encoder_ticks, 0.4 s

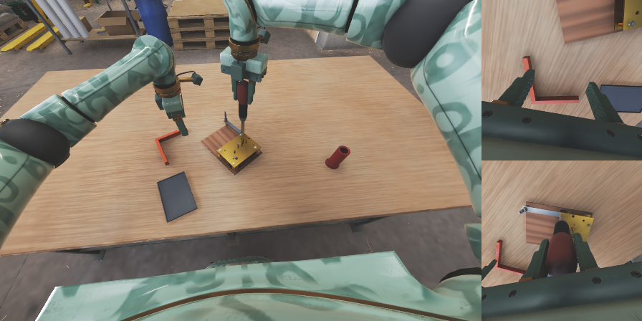R joints 115 9 -106 65 -103 101 51, 593 -52 207, 0 0 -100, -50 -87 0, 35. L joints 84 24 -68 75 113 -123 10, 594 156 117, 0 0 -100, -98 -20 0, 80. Torso joints 253. Base. Camera 171 -6 513, 54 -5 -84, -9 -100 0
3359,2151,840,2783,880,3193,2632,35,2999,2320,1272,2897,3333,651,2164,80,253,0,0,2048

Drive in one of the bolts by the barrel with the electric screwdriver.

3350,2153,841,2783,880,3185,2635,25,2999,2319,1272,2894,3333,651,2162,80,252,0,0,2048
